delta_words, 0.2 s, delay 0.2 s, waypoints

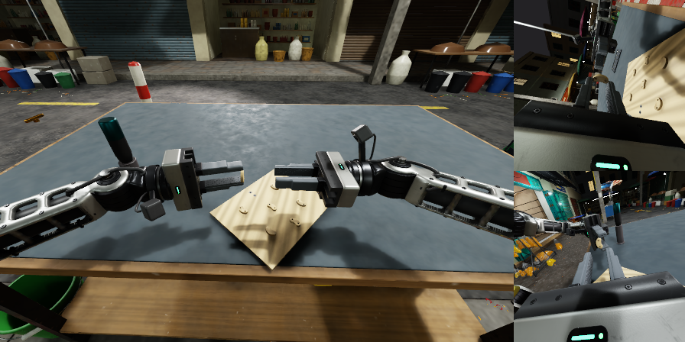R 46 231 286, -100 0 3, 3 0 100, 26. L -39 233 297, 97 2 23, -2 100 0, 25. Base. Camera 372, 0 61 80, 100 0 0

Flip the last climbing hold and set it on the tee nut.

R right 0 L right 45 tipright 1 close 24 B500500500
